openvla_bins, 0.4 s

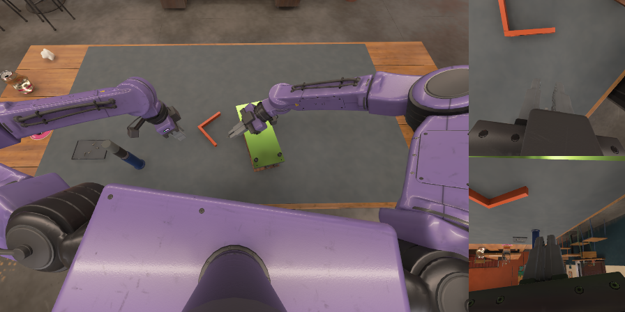R -4 -83 644, -73 46 51, 40 89 -23, 4. L -192 -81 612, 23 31 92, 43 82 -38, 21. Base. Camera 726, 0 -36 -93

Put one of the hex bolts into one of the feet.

198 144 120 175 144 51 0 59 121 102 115 107 102 72 128 128 128
